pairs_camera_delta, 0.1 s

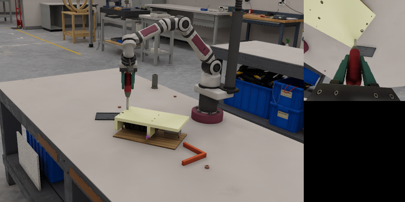R -116 -71 1715, -7 77 63, -99 0 -10, 33. Camera 699, 4 -95 -32

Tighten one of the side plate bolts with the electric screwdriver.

position x=+0 y=+4 z=+1 rotation rx=-0.6 ry=+0.0 rz=+0.0 grip=-33
